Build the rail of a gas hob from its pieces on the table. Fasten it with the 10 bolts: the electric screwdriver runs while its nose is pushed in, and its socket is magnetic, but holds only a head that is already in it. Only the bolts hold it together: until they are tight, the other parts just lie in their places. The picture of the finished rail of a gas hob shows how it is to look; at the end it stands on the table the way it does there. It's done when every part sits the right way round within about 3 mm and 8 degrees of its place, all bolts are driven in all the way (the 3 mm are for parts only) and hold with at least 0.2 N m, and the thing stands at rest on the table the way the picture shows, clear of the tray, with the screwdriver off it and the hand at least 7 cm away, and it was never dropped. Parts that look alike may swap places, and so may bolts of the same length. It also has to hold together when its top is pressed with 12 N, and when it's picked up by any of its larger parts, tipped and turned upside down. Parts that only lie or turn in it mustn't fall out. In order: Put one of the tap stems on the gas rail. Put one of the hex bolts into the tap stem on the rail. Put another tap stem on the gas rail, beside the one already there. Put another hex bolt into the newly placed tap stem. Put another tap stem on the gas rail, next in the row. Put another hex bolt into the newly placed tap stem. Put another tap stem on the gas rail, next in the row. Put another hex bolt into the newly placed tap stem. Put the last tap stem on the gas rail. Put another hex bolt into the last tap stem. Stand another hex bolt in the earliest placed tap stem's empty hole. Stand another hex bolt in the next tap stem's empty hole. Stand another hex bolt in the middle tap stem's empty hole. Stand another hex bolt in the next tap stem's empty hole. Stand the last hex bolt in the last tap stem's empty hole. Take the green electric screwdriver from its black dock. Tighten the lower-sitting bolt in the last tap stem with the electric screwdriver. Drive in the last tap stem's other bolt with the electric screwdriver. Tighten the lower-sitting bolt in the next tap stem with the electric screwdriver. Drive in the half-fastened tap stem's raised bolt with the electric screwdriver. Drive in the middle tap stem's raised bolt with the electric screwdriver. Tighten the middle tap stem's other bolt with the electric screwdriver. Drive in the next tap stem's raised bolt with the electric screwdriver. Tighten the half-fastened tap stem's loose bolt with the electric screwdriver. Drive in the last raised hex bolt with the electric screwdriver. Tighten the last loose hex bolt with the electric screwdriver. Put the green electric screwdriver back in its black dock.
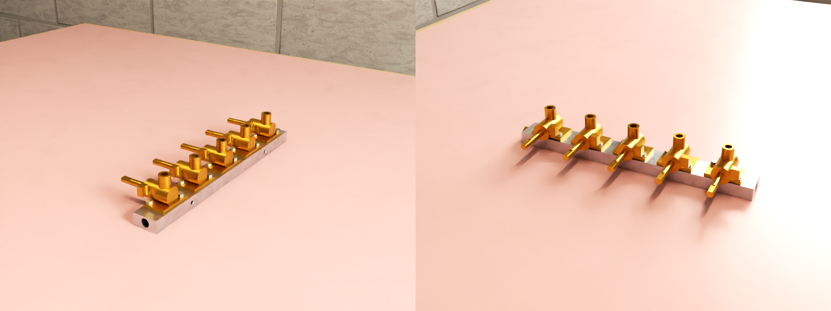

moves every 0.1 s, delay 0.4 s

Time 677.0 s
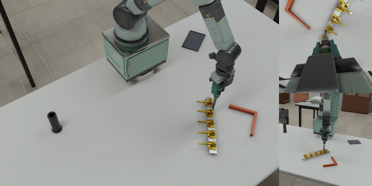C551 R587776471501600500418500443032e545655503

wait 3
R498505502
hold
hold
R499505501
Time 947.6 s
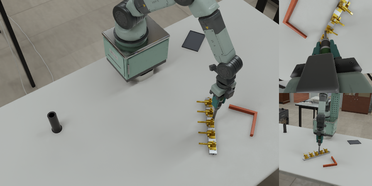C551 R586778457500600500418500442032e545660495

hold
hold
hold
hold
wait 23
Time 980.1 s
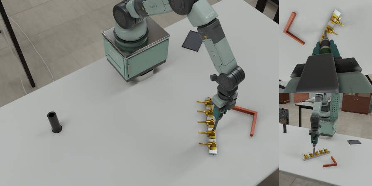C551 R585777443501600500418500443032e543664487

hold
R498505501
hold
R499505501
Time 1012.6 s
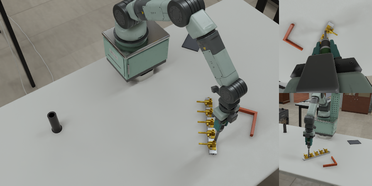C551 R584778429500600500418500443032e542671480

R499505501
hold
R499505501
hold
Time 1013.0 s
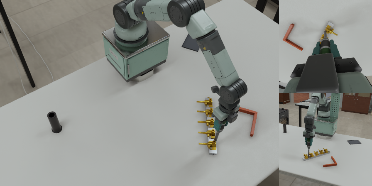C551 R584778429500600500418500443032e542672480

R499506501
hold
hold
hold
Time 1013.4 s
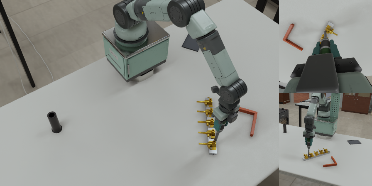C551 R584778429500600500418500443032e542672480

R499505501
hold
hold
hold
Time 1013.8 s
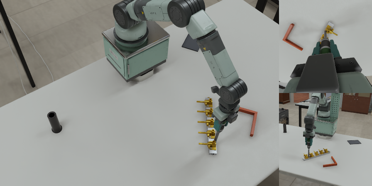C551 R584778429500600500418500443032e542672480

R499506501
hold
hold
R499505501
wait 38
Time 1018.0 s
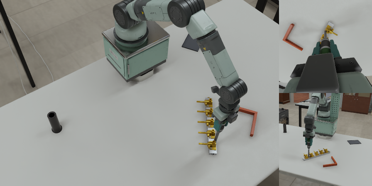C551 R584778429500600500418500443032e542672480

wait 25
R499493501
R499477500
R500471500
R500472499
R492475501
R481473501501500500500
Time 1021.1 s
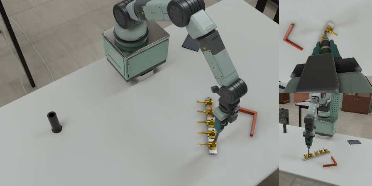C551 R584777429500600500418500443032e542671480

R466475502502500500500
R454480504504500502500
R448484505505499502500
R445486505505499502500
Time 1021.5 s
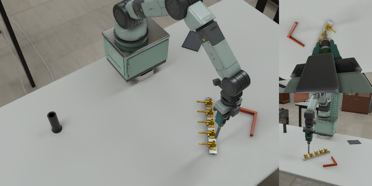C551 R583766429500600500418500443032e539665483

R444487505505499501500
R446488505505499500500
R447489505505499500500
R446490506504499499500
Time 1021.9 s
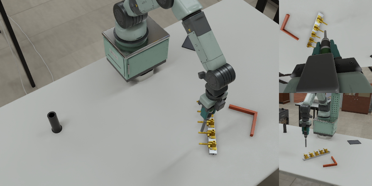C551 R565757430499600505418502442032e528655486

R446490506503499498500
R445490506503499498500
R446491506503499498500
R445491506502499498500
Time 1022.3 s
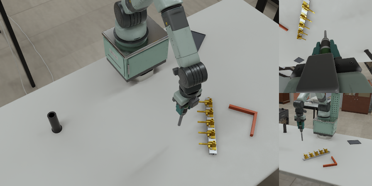C551 R541752432498599512419505441032e515649488

R447492506501500497500
R446492506500500497500
R446493506499500498500
R447494507499501498500
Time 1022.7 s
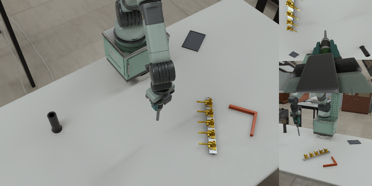C551 R517748435501599516420511441032e503644491

R447494507498501498500
R447495507498501498500
R445496508497501498500
R446496508496501499500
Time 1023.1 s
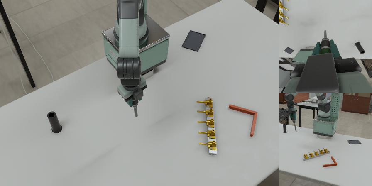C551 R494745437505599516421514440032e493641495

R445497508496501500500
R445497508496501501500
R444498509496501501500
R446498509496501502500
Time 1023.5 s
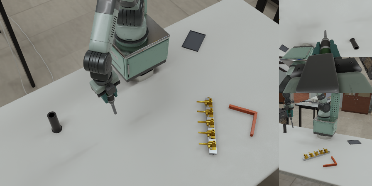C551 R471743440509599513421515441032e485639497

R443499509496502503500
R444501508496502504500
R444503507496501505500
R445504508497501505500
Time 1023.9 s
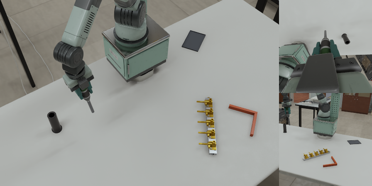C551 R448742444509599507420511441032e477640499

R452507508498501504500
R464511506
R481513503500500501500
R492512501501500501500
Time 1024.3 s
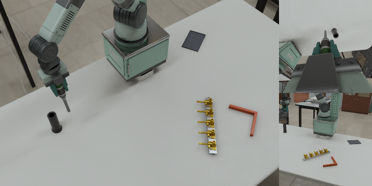C551 R423743447504600501418504443032e468642498

R500508500501500500500
hold
hold
R500499500
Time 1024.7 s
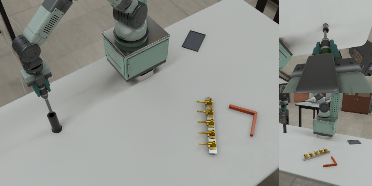C551 R407747449501600499418500443032e460647496

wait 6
R500501500
R499503500
R499507500
R500511499
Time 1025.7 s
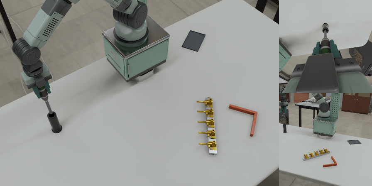C551 R407750449501600500418500443032e459648495

R500523500
R500534500
R500541501
R501539501
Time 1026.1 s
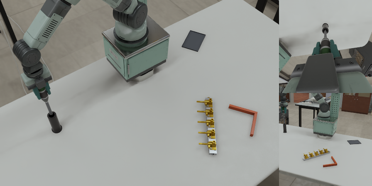C551 R407752449501600500418501443032e459648494

R501534501
R500525500
R500518500
R499511500
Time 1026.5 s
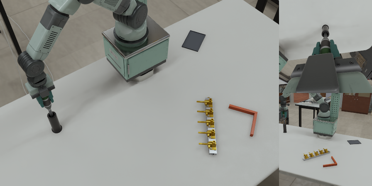C551 R407767450501600500418501443032e454654490

R499505500
hold
hold
hold
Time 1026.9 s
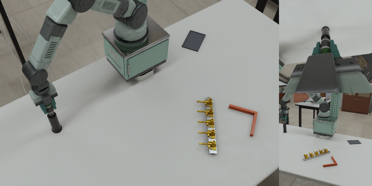C551 R407778450501600500418500443032e450659486

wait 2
R500500500
hold
R501502500
R500503499
R500504499
R500503500
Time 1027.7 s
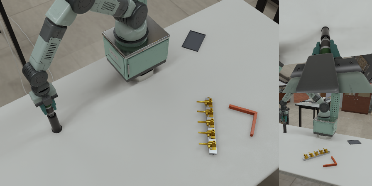C551 R407779450501600500418500443032e450660485

R500503500
R500503500
R500502499500500500500
R500499500
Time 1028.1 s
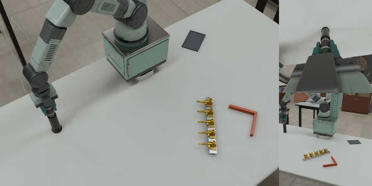C551 R407780449501600500418500443032e449661484

hold
hold
hold
hold
hold
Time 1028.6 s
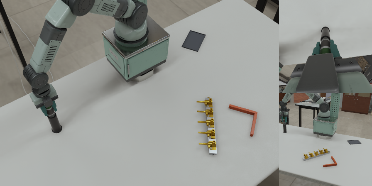C551 R407781450500600500418501443032e449662484

hold
hold
hold
R500500499500500500528
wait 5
R500499500
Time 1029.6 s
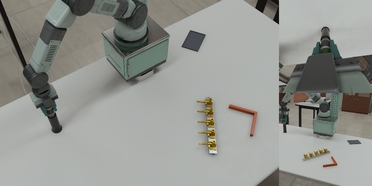C551 R407781449500600500418501443039e449662484

R500497500
R500493500
R500488500
R500484500
R500483500
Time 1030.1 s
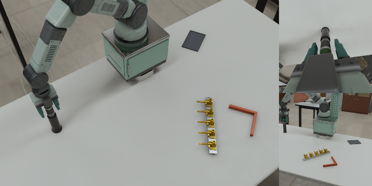C551 R407781449500600500418500443060e449662484

R500484500
R500484500
R500484500
R500484500
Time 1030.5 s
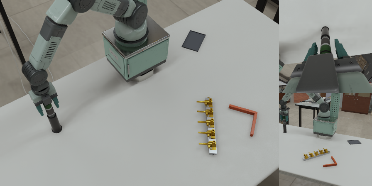C551 R407776449500600500418500443060e451659486

R500484500
R500484500
R500484499
R500484499
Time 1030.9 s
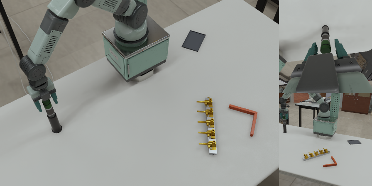C551 R407769449500600500418500443060e453655488

R500484500
R500484501
R500486500
R500488500
